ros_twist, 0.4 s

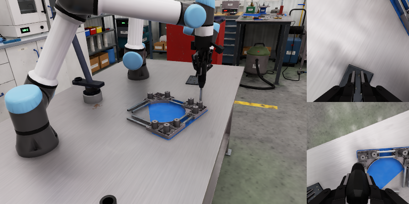R 567 99 962, 0 1 -100, -35 -94 -1, 34. L 485 402 829, -18 -21 -96, -82 -50 27, 10. Camera 791 -895 1283, -39 81 -43, 91 41 -4

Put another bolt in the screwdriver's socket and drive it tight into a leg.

right_twist: {linear: {x: 0.000, y: 0.000, z: 0.000}, angular: {x: 0.00, y: 0.00, z: 0.00}}
right_gripper: {position: 0.025}
left_twist: {linear: {x: -0.026, y: 0.066, z: -0.020}, angular: {x: 0.24, y: -0.52, z: -0.84}}
left_gripper: {position: 0.009}
